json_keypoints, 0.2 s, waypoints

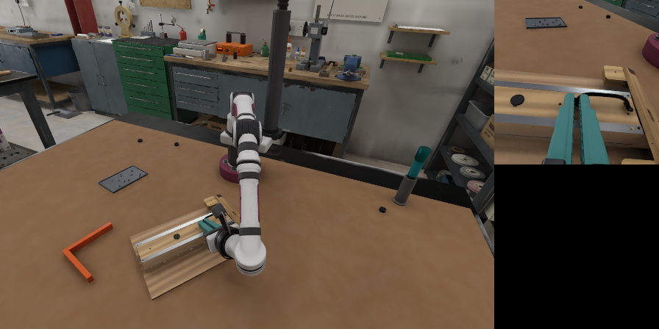R 365 52 67, -49 -76 -43, -84 55 0, 6. Camera 785 337 599, -78 -30 -55, -39 92 4
{"arm": {"points": [424.6, 142.9, 118.6, 376.3, 45.1, 66.9, 354.6, 59.2, 66.9]}}

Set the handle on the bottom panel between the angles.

{"arm": {"points": [424.9, 143.2, 118.0, 376.3, 45.6, 66.3, 355.1, 59.4, 66.3]}}
